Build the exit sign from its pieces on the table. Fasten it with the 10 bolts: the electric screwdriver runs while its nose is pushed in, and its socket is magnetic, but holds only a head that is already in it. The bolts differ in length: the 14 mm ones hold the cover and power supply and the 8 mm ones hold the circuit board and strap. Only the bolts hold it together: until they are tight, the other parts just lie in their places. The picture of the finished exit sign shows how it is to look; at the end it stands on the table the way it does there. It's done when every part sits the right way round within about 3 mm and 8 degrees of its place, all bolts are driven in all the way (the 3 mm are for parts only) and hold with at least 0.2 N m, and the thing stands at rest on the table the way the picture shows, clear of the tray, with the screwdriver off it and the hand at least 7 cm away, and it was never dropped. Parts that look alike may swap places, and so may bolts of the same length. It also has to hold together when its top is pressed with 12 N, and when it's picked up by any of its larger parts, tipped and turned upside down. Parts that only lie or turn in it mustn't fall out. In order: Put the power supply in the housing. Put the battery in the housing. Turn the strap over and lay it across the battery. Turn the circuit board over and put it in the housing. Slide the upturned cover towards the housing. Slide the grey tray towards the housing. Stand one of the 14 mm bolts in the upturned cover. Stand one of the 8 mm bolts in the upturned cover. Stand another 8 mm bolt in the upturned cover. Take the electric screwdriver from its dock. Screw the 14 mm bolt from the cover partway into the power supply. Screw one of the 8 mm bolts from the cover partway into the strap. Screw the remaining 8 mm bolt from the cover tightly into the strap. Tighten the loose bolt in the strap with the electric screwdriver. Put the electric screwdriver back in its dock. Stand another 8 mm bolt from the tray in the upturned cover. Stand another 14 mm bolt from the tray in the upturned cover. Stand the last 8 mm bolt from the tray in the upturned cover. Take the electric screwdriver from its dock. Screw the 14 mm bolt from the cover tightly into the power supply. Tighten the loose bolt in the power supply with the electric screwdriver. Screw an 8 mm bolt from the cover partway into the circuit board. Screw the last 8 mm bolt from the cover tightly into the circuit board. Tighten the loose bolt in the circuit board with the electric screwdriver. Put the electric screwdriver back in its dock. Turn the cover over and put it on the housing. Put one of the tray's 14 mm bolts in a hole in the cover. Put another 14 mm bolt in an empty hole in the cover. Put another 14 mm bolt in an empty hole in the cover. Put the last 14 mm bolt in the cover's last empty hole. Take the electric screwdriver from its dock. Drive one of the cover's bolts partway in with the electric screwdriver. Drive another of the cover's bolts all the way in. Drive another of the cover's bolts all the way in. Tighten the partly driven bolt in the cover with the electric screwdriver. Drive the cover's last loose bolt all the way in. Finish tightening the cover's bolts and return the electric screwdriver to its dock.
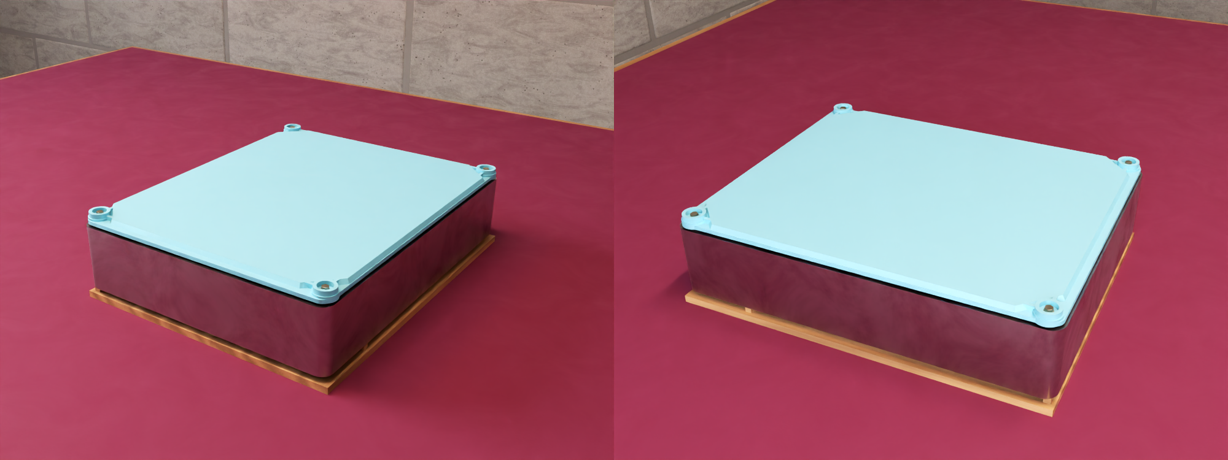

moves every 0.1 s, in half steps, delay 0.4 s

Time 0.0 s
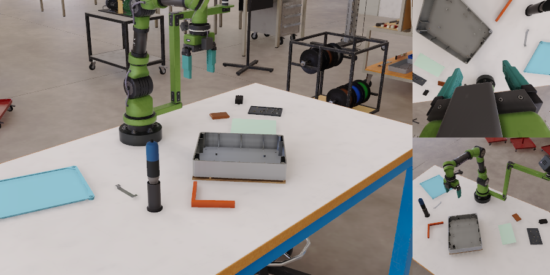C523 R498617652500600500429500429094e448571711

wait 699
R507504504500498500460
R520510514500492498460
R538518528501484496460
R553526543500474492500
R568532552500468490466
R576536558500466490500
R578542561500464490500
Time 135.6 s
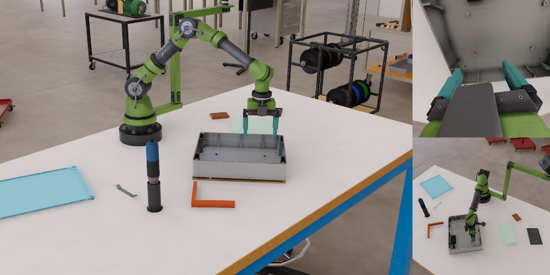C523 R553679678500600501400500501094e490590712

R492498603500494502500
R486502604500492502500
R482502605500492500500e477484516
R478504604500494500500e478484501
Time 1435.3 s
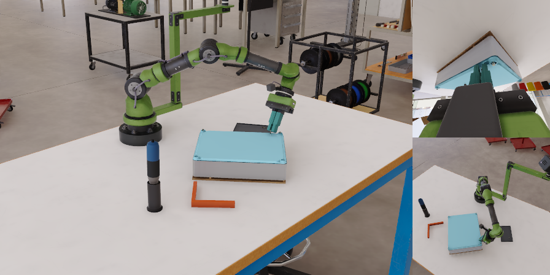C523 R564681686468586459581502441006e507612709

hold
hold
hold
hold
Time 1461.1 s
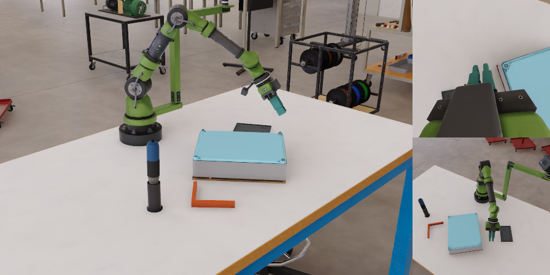C523 R575669708557580482477495403011e476580719

R476514588501492485500
R481534568501494487500e514508505
R487550550502494491500e535516494
R495566530e556526485
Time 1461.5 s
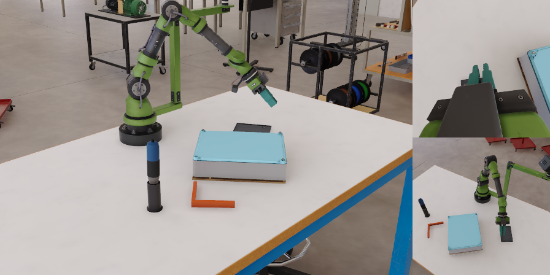C523 R569668731567573487484498401011e470577730

R503576512501498498500
R505564503
R501542504
R500520502
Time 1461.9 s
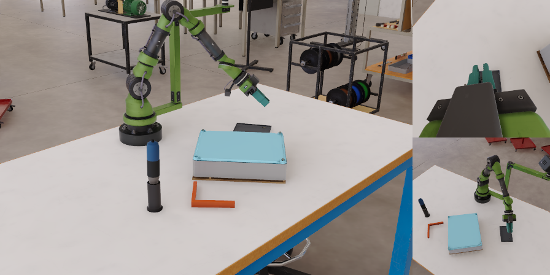C523 R565677744573568491488499401011e477581730

hold
hold
hold
hold
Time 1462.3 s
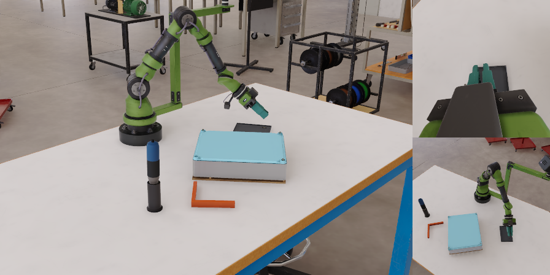C523 R566689745574567492489500401011e485586729

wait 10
R500506500
R498516500
R500524502
R502530501
R500528500
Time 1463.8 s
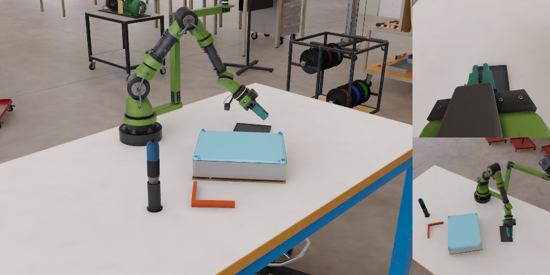C523 R566689745574567492489500401011e485586729

R498522500
R499512502
hold
hold
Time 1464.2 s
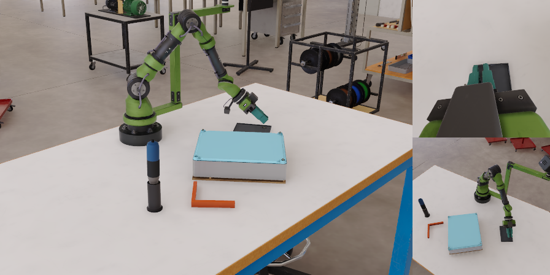C523 R566694745574567492489500401011e490590729

hold
hold
hold
R500504498
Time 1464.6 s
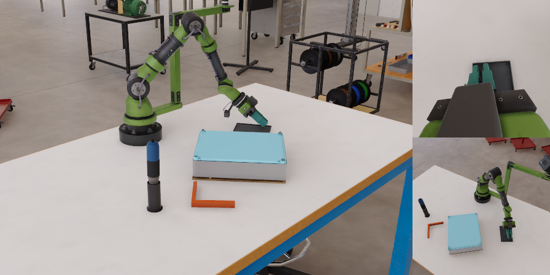C523 R566697746574567492489500401011e491591729

R498508499
R498510499
R500508500
R500508500
R498508500
R498508500
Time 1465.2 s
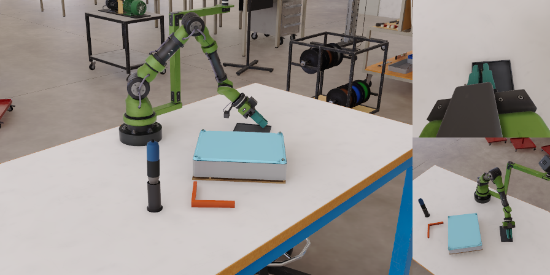C523 R565698745574567492489500401011e492591729

R500500500500500500500
R498500500
hold
hold
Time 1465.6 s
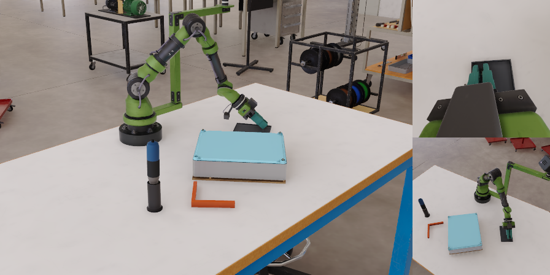C523 R566699746574567492489500401011e492592729

hold
hold
hold
hold
hold
R500502500
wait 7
R500502502
hold
R499502502
hold
hold
R500502500
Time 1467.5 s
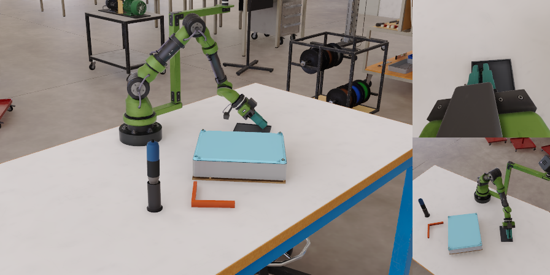C523 R565699746574567492489500401011e492592729

hold
R500502500500500502497
hold
R500502500500500500507
hold
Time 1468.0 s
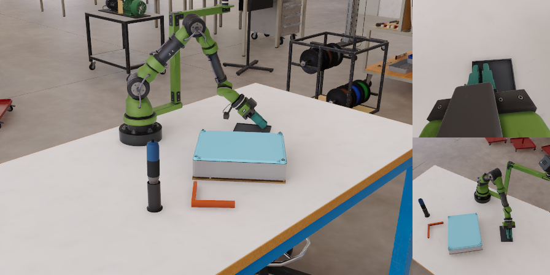C523 R565699746574567492489500401011e492592729

R500502500500500500497
R500502500500500500497
hold
hold
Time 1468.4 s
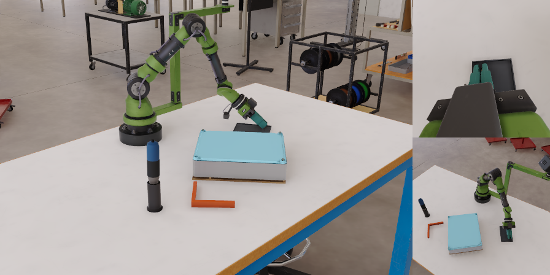C523 R565699746574567492489500401008e492592729

hold
hold
hold
hold
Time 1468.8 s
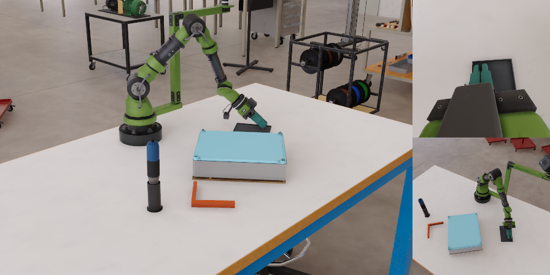C523 R565699746574567492489500401006e492592729

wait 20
R502490500
R502476500
R504450501
R502430501
R502412500500500502500e439454488
R499404494500502502500
R494416475504508507500
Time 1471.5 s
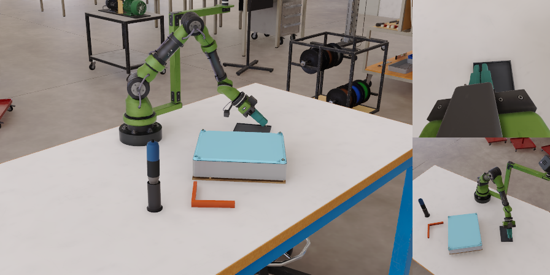C523 R566693746574567492489500401006e489589729

R486436452509514512500
R483460428514520515500
R481486410517526521500
R480502400520528524500
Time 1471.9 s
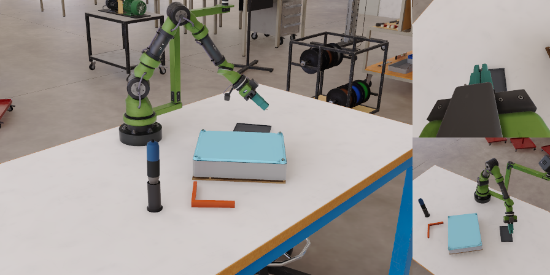C523 R565674744572569491486501401006e474579726

R480508398520528524500
R480506398520528524500
R476506399521530526500
R475504397521530526500
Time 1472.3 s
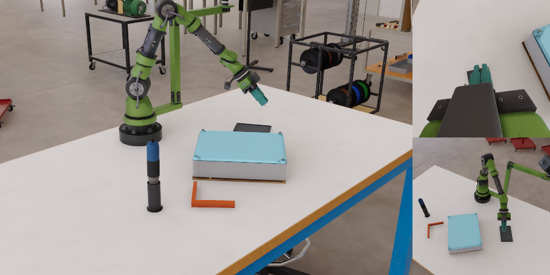C523 R561669726560579488468510406006e467576719

R475502397518528524500
R474502399520528524500
R470504402522528524500
R463506406522530522500
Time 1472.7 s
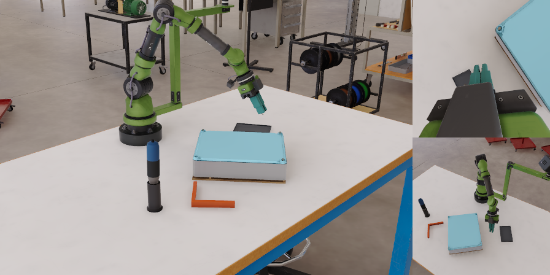C523 R557670703542590490446516417006e467577707

R456506412524530521500
R447504418525530521500
R436502423527532518500
R431500426528532516500
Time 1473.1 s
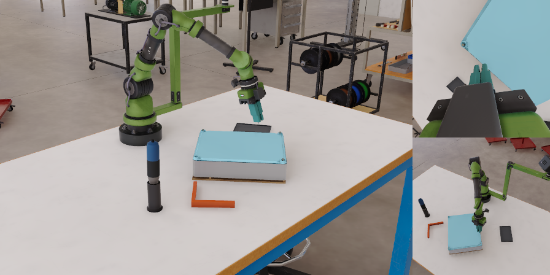C523 R550671682524597498427517434006e468580697

R429498428528530516500
R430496430528530516500
R432498432528530514500
R432498432528530514500e481528447
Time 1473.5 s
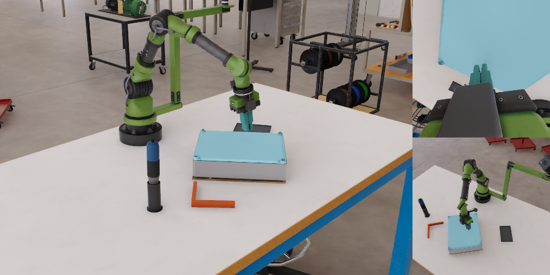C523 R537671665512598514412517457006e466583687

R428498431528530516500
R429498428528530516500
R434500429528530514500
R445514441524526513500
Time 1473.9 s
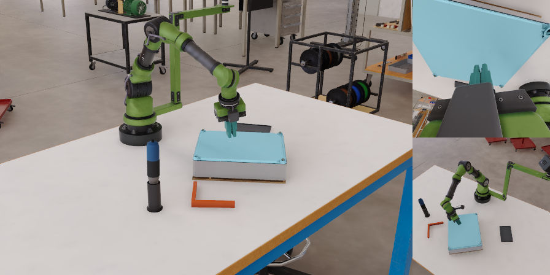C523 R522671650507594533403514481006e462588677

R461534458517520510500
R478542476510510506500
R489538490
R498524499500500500500
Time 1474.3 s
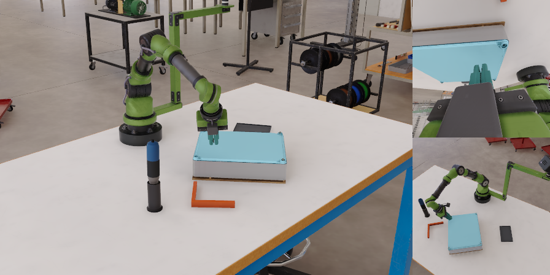C523 R507671635507586550400505505006e460597666

R500510502
hold
R502500500
hold
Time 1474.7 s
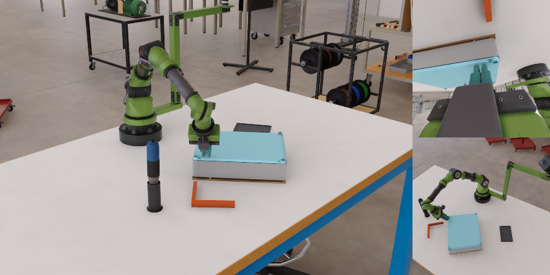C523 R504679632507584554400502510006e460603661

hold
hold
hold
hold
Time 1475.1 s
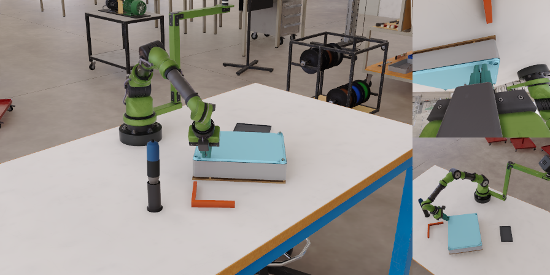C523 R505679632507584554400502510006e460603661

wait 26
R500504500
R500506500
R502506501
R502506501
hold
R500504500
R500506500
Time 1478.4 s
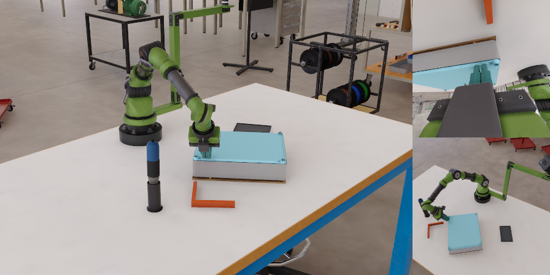C523 R505680632507584554400502510006e460603661

R500500500
hold
hold
hold
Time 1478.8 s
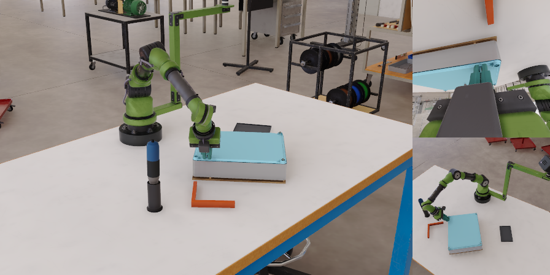C523 R505680632507584554400502510006e461603661

hold
hold
hold
R500500500500500500508
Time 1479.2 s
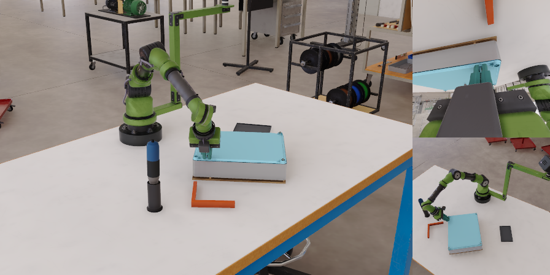C523 R505680632507584554400502510006e461603661

hold
hold
hold
hold
hold
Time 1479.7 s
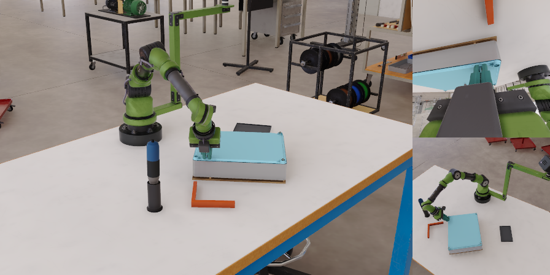C523 R505680632507584554400502510006e461603661

hold
hold
hold
hold
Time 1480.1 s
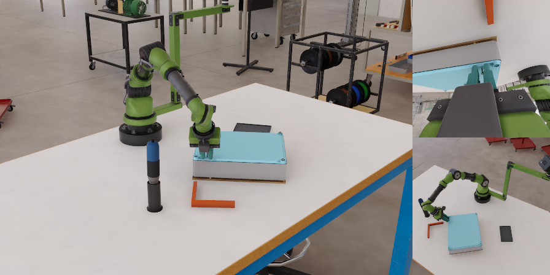C523 R505680632507584554400502510014e461603661

hold
hold
hold
R500500500498500500500
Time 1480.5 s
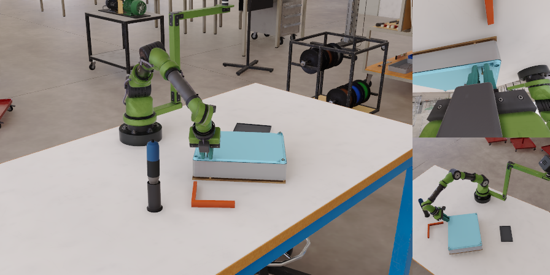C523 R505680632507584554400502510014e461603661

R500500500490500500500
R500500498478500503500
R500498498470500505500
R500496500466500504500
R500494500462500505500
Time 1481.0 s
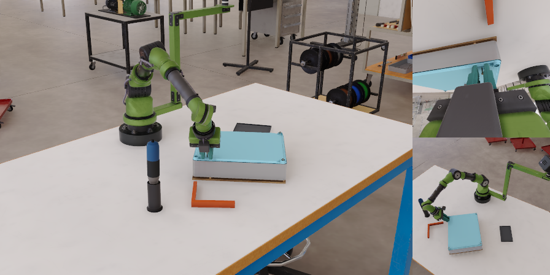C523 R505681632507586551400502510014e460602662

R500494500462500505500
R502494500464498504500
R500496498466498504500
R500496500472500503500
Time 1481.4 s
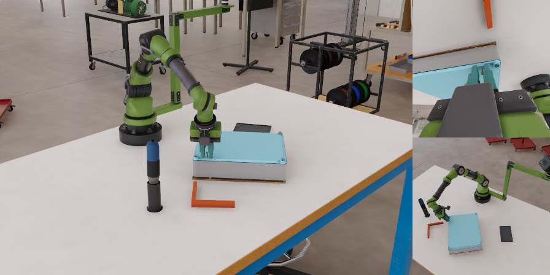C523 R505680632504596528400501509014e460592672

R500496500480500503500
hold
hold
hold
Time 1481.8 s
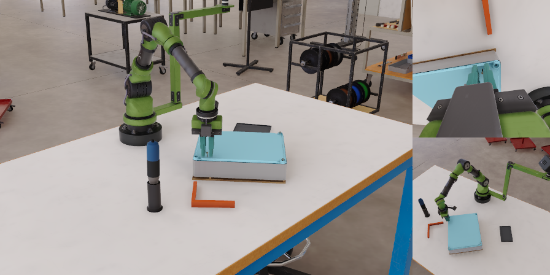C523 R505679632501600504400501508014e460584681

hold
hold
hold
hold
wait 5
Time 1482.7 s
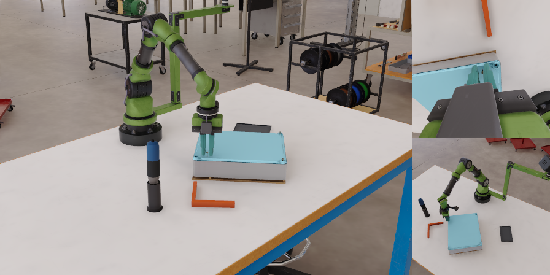C523 R505679632500600500400500508014e460583683

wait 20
R499500502
R497498503
hold
hold
hold
hold
hold
hold
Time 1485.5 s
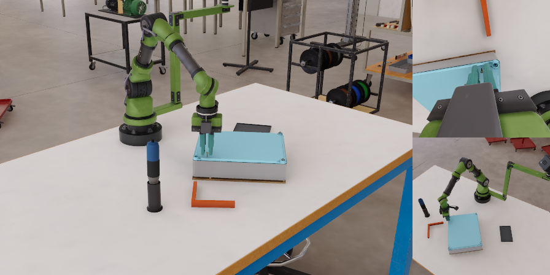C523 R505678632500600500400500508014e460583683

R500500500500500500497
hold
hold
hold
R500500500500500500497
hold
R500500500500500500497
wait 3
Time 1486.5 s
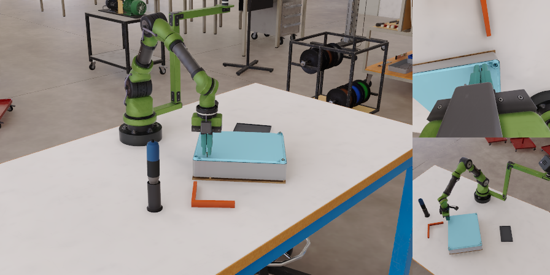C523 R505678632500600500400500508006e460583683

hold
R500500500500500500507
hold
hold
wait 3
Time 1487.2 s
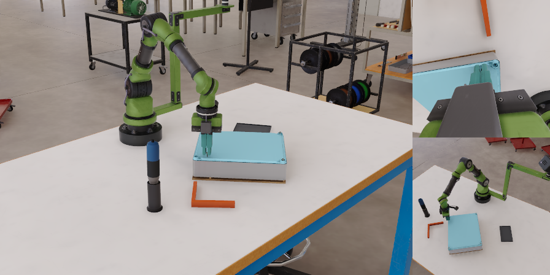C523 R505678632500600500400500508005e460583683

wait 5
R500500500500500500504
R496494499
R491486498
R479486497
R466494496
R464498494
R468500495
